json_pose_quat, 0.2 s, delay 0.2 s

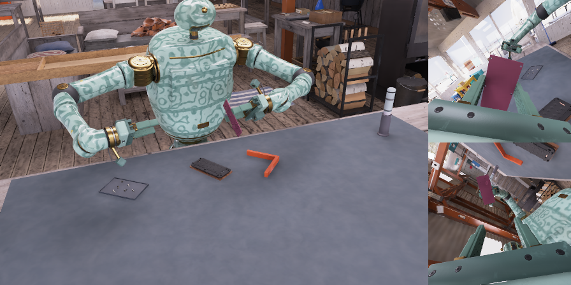R 459 -332 990, 0 100 0, -71 0 -71, 57. L 528 -67 991, 3 -100 -1, -71 -1 -71, 55. Base. Camera 1531 -667 1503, -78 41 -47, 49 87 -5
{"right": {"position": [0.459, -0.332, 0.990], "rotation": [0.652, -0.655, 0.272, 0.269], "gripper": 0.057}, "left": {"position": [0.528, -0.067, 0.991], "rotation": [0.259, 0.283, -0.653, 0.653], "gripper": 0.055}, "base": [0.000, 0.000, 0.000]}

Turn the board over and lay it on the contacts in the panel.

{"right": {"rotation": [0.653, -0.654, 0.272, 0.269]}, "left": {"position": [0.520, -0.068, 0.989], "rotation": [0.271, 0.270, -0.655, 0.651], "gripper": 0.050}}
